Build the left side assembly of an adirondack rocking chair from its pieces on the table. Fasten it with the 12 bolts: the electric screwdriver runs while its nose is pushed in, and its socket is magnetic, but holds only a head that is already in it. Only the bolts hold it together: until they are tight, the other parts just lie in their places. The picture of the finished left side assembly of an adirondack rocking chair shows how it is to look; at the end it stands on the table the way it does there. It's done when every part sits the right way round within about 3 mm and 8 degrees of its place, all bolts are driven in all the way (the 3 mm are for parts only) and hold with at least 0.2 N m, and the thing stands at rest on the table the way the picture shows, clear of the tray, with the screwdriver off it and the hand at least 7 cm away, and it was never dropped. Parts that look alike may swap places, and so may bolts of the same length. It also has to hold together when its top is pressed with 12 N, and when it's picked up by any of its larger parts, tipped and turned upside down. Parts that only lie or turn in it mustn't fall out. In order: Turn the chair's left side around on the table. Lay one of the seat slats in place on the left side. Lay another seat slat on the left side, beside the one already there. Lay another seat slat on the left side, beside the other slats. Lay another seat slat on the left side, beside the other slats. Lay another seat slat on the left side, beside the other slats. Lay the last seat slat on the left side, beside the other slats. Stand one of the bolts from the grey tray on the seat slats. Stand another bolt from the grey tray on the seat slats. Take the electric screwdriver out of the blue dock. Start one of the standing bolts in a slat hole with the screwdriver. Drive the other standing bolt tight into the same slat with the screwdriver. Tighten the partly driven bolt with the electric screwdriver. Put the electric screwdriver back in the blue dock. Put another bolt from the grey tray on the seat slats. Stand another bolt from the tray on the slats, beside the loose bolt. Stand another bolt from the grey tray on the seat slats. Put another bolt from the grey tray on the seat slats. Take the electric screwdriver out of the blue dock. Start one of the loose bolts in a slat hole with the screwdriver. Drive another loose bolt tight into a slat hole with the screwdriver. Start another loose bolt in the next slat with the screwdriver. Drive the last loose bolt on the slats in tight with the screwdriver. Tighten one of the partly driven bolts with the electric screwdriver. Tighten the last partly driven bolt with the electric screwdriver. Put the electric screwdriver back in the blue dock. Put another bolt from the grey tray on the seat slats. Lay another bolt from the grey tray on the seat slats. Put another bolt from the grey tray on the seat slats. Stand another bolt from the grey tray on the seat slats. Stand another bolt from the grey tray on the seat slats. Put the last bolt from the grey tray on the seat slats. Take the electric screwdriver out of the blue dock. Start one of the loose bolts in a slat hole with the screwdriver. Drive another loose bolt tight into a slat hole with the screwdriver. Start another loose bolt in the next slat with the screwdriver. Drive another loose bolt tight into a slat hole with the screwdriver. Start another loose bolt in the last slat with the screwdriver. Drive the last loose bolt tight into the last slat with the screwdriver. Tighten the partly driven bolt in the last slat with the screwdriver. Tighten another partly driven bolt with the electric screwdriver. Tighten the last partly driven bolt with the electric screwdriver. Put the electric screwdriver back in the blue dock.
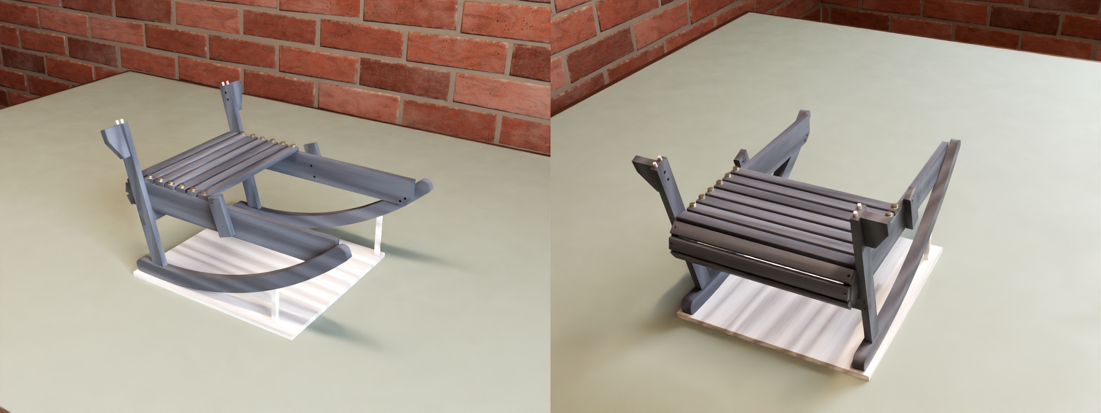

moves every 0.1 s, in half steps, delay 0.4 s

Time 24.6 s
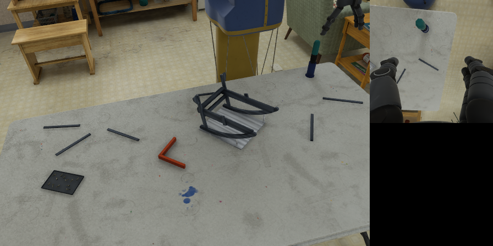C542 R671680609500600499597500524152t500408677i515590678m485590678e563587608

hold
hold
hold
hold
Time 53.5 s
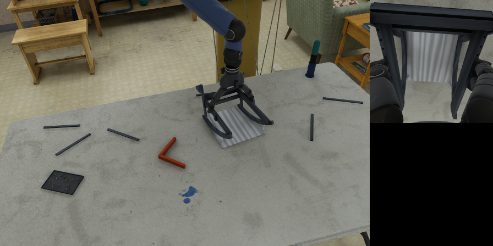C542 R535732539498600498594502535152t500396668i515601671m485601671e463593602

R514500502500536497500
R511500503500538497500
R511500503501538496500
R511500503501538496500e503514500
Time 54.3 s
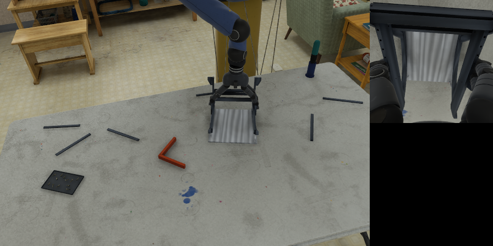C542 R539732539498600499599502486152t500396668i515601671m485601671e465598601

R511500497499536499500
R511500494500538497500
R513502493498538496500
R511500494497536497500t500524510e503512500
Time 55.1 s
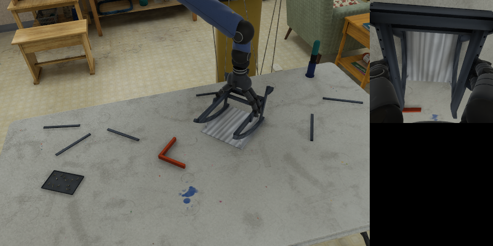C542 R543732537499600500579501439152t500396668i515601671m485601671e468602600

R505500491499538499500t500523510
R505502491499538499500
R505502491497538497500
R504502490496538499500e504510498
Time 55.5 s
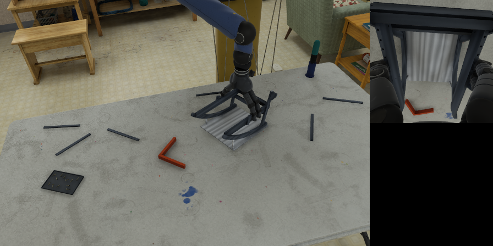C542 R544732535499600500563501422152t500396669i515601671m485601671e470604599

R503500489497538500500
R503500489499538499500
R501500487499538499500
R501500487497536500500
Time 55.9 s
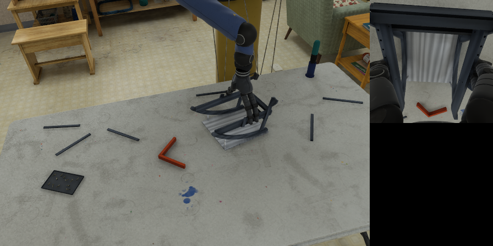C542 R545732533499600501542501409152t500396669i515601671m485602670e471607599

R503498489497534500500
R500498489497530500500
R497498492497524500500
R497500497497518500500
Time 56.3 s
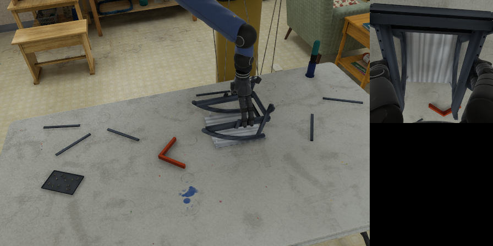C542 R545732530500600501517501401152t500396669i515601671m485602671e472608598

R499500499497514500500m500483508
R499500499497510500500
hold
Ri500486507
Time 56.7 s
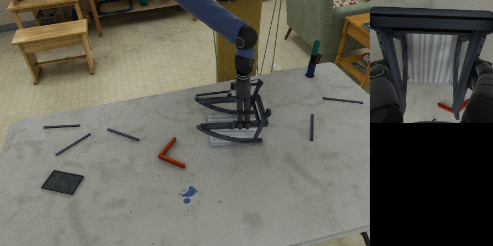C542 R545732527500600501498501400152t500395668i515602670m485603670e473610598

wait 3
Rt500512506i500492503m500491504
Rt500501500i500499500m500500501
Rt500499499i500502499m500501499
Rt500498498i500503498m500502498
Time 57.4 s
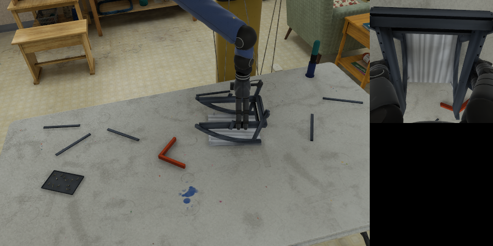C542 R545732527500600501494501400152t500395668i515603670m485603670e473610598

Rt500497498i500504497m500503497
Rt500492493i500510493m500510493
Rt500489490i500513492m500515490
Rt500491493m500515491
Rt500496497m500507496
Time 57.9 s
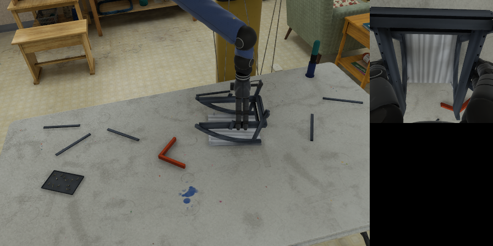C542 R545733527500600500493500400152t500392665i515605669m485606668e473610598

Rm500500499
Rm500497502
Rm500498501
hold
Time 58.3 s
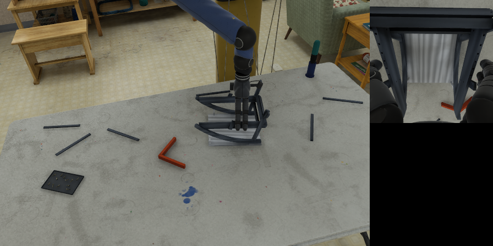C542 R545733527500600500492500400152t500381657i515618661m485621658e472610598

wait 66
R502494504
R502490504
R502486504
R501480501
R501470501
R503460503
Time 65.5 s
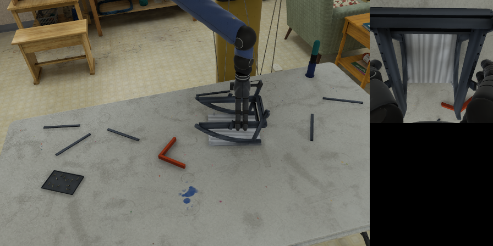C542 R545732527500600500492500400152t500381657i515618660m485618660e472610598

R503450503e501466496
R503440503e507438493
R503432503e510426493
R504430501
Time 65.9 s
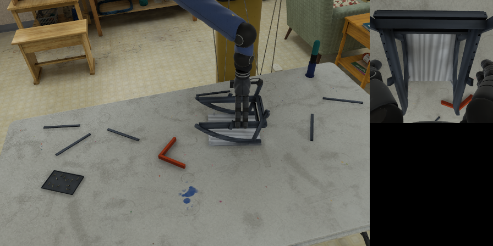C542 R545730527500600500492500400152t500381657i515618660m485618660e472609598

R503444503e506458497
R500452500e507454498
R500460500
R499472504e506482500
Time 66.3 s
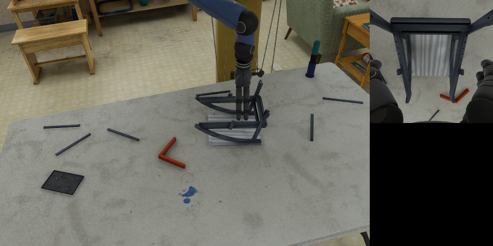C542 R545717527500600499492499400152t500381657i515618660m485618660e471596598

R500482503
hold
hold
hold
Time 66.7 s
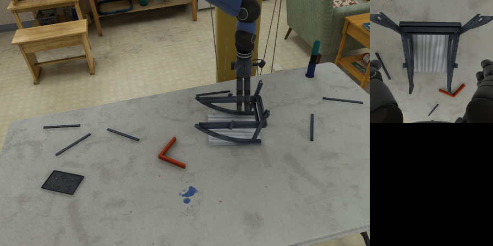C542 R545707527500600500492500400152t500381657i515618660m485618660e471587598

hold
hold
hold
Rt500503504i500496503m500497503
Rt500512510i500488509m500488509
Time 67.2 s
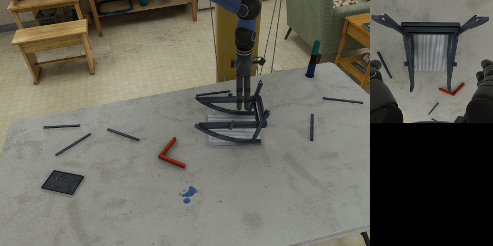C542 R545705527500600500492500400152t500381657i515618660m485618660e471585598

Rt500522516i500479514m500479514
Rt500524516i500478514m500477514
Ri500483510m500483510
Rt500508505
Rt500502501
hold
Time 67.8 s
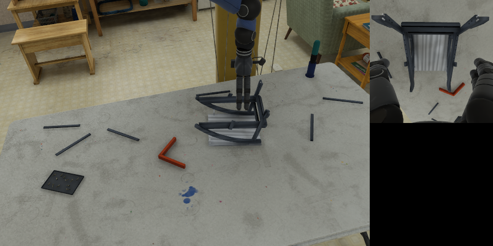C542 R545705527500600500492500400152t500397669i515604671m485604671e471585598

hold
hold
hold
hold
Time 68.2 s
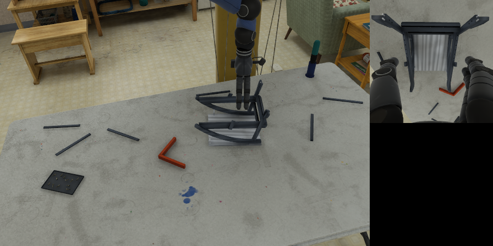C542 R545705527500600500492500400152t500409677i515591678m485591678e471585598

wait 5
Rt500502500i500498500m500498500
R506496505500498500500t500510500i500490500m500490500
R513496507500494500500t500512500i500489500m500489500
R521496509500488500500t500511500i500490499m500490499
R533496512500482500500t500508500i500490499m500490499
R543496516499476501500t500506500i500489500m500489500
R552498521499470501500t500505500i500488500m500488500
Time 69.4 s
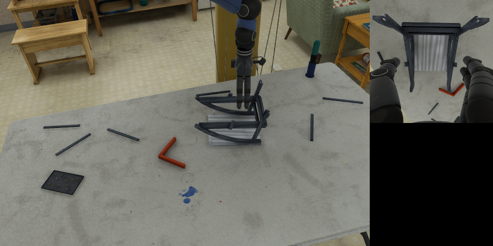C542 R546705527500600500493500400146t500415677i515583679m485583679e471585598

R560498527500466500500t500506500i500488500m500488500e538494486
R563496527500464500500t500507500i500488500m500488500
R563494527500462500500t500508500i500488500m500488500
R560498527500462500500t500508500i500488500m500488500
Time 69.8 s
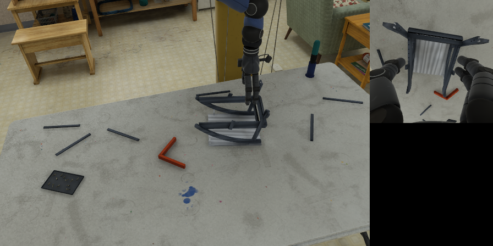C542 R553705529499600500509500400122t500426677i515570678m485570678e475584597

R562498525501464499500t500509500i500488498m500488498e541496489
R563498527501464499500t500509500i500488492m500488492
R563496527500464500500t500509500i500488487m500488487
R564494525499464499500t500509500i500488485m500488485
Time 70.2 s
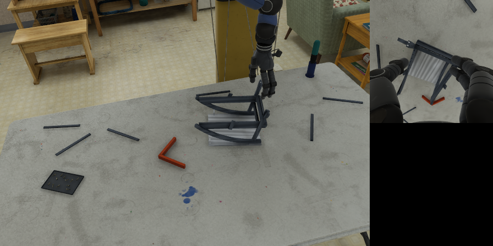C542 R566705534499600500536500407098t500434677i515555678m485555678e483582594

R566496526500464500500t500509498i500489490m500489490e551494490
R564498525500462500500t500511491i500490495m500490495
R567496525500462500500t500512486i500491499m500491499
R563496527500464500500t500512484
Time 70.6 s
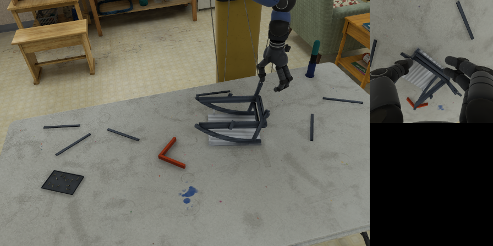C542 R578705539500600500558500418074t500444677i515540670m485540670e492581591

R563498527500464500500t500511490i500496500m500496500e554494493
R566498526500464500500t500508496
R567496525500464500500t500506499
R564496525500464500500t500505500
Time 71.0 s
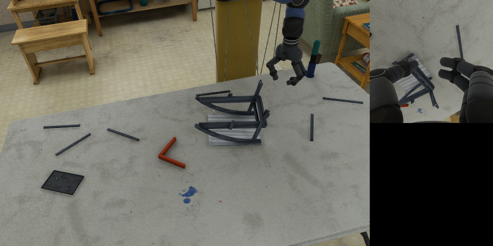C542 R594705544500600499580500441043t500461666i515526660m485526661e503579589

R562494525499462499500t500505500e554492499
R562496525499462499500
R560498524500464500500
R562500525500464500500
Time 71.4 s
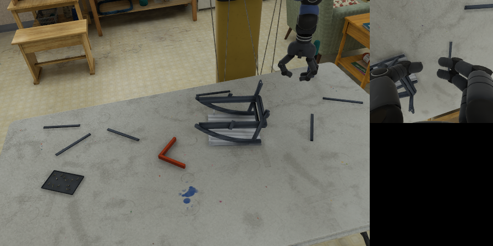C542 R609705549499600500594501465030t500471659i515524660m485524660e515577588

R563502527500464500500e558498503
R560508527500462500500
R557516524500462500500
R557524521500464500500
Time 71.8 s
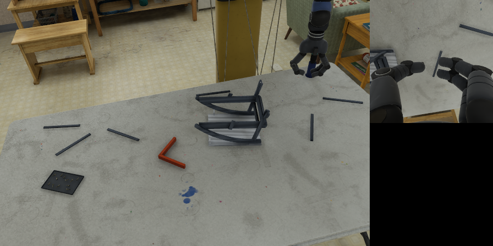C542 R622705553499600499600501493026t500475659i515523660m485523660e527575587

R557528521499464499500e560514507
R553532523499464499500
R550534523500464500500
R550534523500464500500
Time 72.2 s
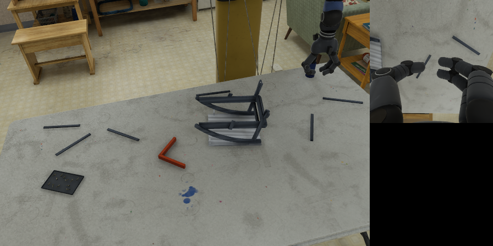C542 R635708558499600499598501521026t500475659i515523660m485523660e540575588

R552536521499462499500e558520511
R550538523499462499500
R550536523499464499500
R552536524500464500500
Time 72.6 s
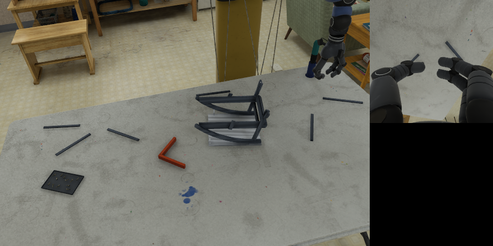C542 R647716562499600499588501547026t500475659i515523660m485523660e553578589

R552536521500464500500
R552538521499462499500
R549538521499462499500
R547536523499464499500e547548517
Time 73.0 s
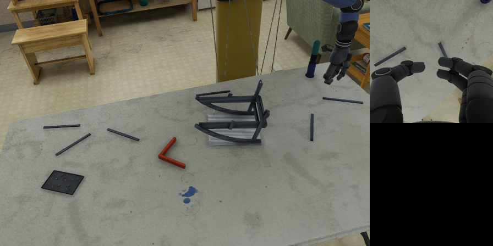C542 R658724566500600499571501570026t500475659i515523660m485523660e566582592

R547536523499468499500e539558514
R540536519499470499500e536558515
R533536517500476500500
R524524506499484499500e524540512
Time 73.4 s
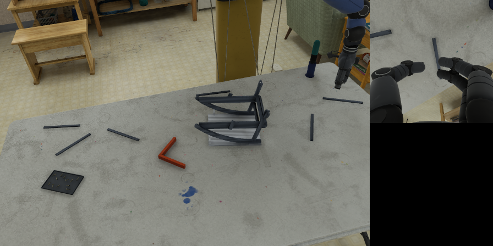C542 R669733570500600499548501588026t500475659i515523660m485523660e579587596

R514530508499490499500e510550507
R506522503499494499500
R501518501e503532503
R500514503
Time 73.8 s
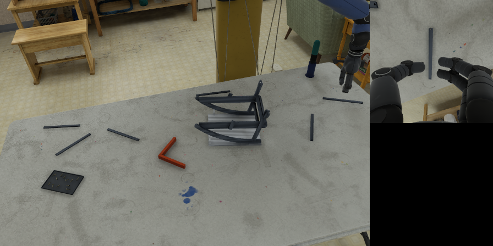C542 R677741572500600499530501595026t500475659i515523660m485523660e586596599

R500512503
hold
R501502501
hold
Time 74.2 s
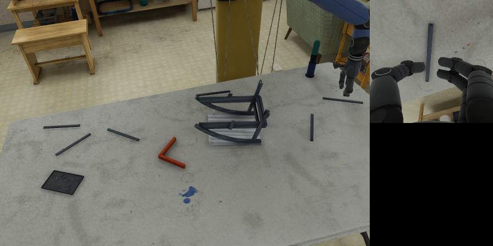C542 R679747573501600499526501597026t500475659i515523660m485523660e587604600

hold
hold
hold
hold
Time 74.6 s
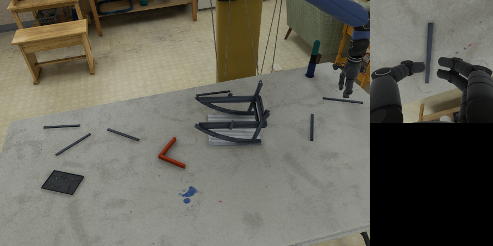C542 R679748573501600499526501597026t500475659i515523660m485523660e587606600

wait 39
R500502503
R500508500
R500520497
R500528497499502501500
R501532499
R501532499
R500524500
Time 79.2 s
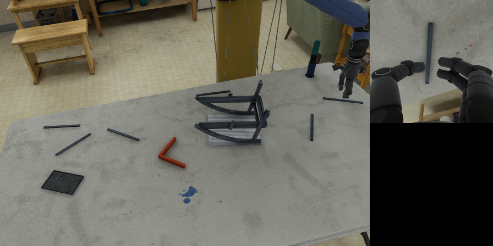C542 R679749573501600499526501597026t500475659i515523660m485523660e588607600

R499516501e504530507
R500510503
R500506503e500528503
R502502504
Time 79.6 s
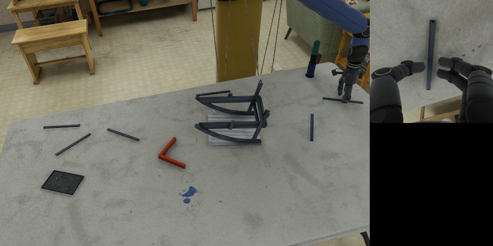C542 R679756571500600499527501596026t500475659i515523660m485523660e590612602

hold
hold
Rt500501500i500497500m500497500
Rt500504500i500495500m500495500
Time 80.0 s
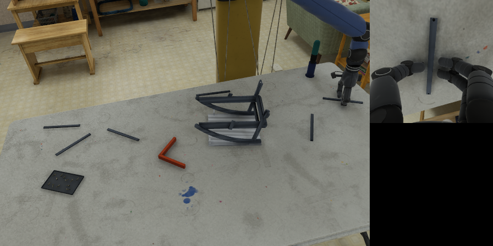C542 R678759571500600499527501596026t500475659i515523660m485523660e590617602

Ri500495500m500495500
Rt500504500i500495500m500495500
Rt500504500i500495500m500495500
Ri500495500m500495500
Rt500504500i500495500m500495500
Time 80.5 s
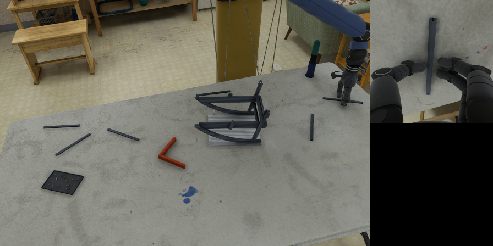C542 R679759572500600499527501596022t500476659i515521660m485521660e589617602

Rt500504500i500495500m500495500
Rt500504500i500495500m500495500
Rt500500499i500499499m500499499
Rt500502498i500499499m500499499
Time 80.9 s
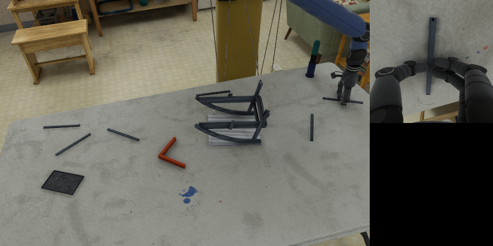C542 R679759571500600499527501596011t500481659i515515660m485515660e589617602

Ri500498498m500498498
Rt500503498i500497499
Rt500503499
Rm500497499
Rt500504499
Rt500505498i500496498m500496498
hold
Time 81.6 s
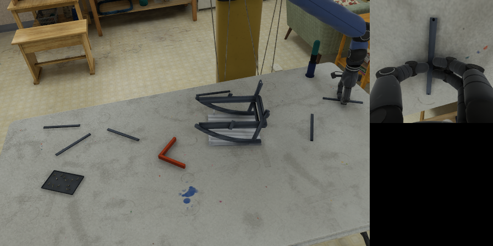C542 R679759571500600498527501596006t500483658i515512660m485511660e589617602

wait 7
R500494503
R497484500500498500500
R493472499500496500500
R486456498497492500500
R477440495497486500500
R467424491496480502500
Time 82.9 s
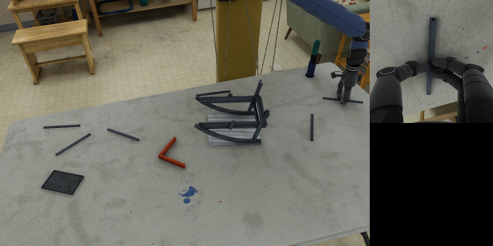C542 R678759572500600498527501596005t500484659i515511660m485511660e589617602

R460412490494476500500
R459406491494474500500e454416479
R457404493496474502500
R456402491496474502500
